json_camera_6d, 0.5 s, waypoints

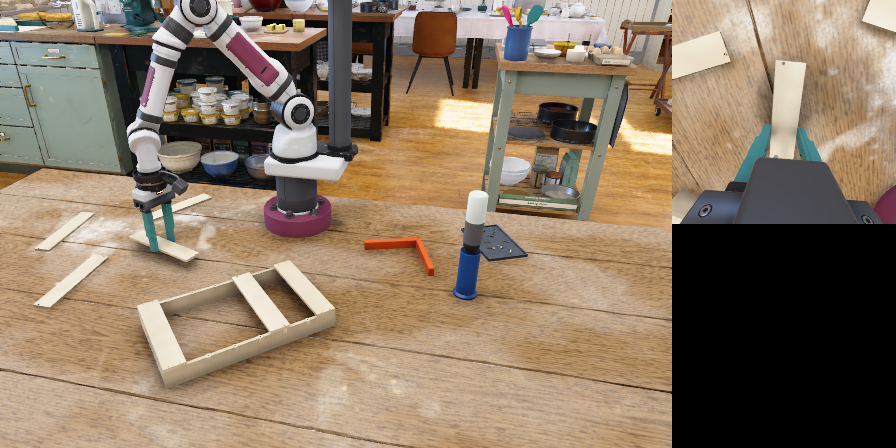R -392 40 1165, 0 88 47, 54 -39 74, 36. Camera 1376, 0 -88 -47
{"arm": {"position": [-0.392, 0.040, 1.165], "rotation": [-0.840, -0.257, 0.479, 0.543, -0.394, 0.741], "gripper": 0.036}}

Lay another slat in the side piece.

{"arm": {"position": [-0.299, 0.067, 1.009], "rotation": [-0.676, -0.341, 0.653, 0.737, -0.322, 0.594], "gripper": 0.028}}
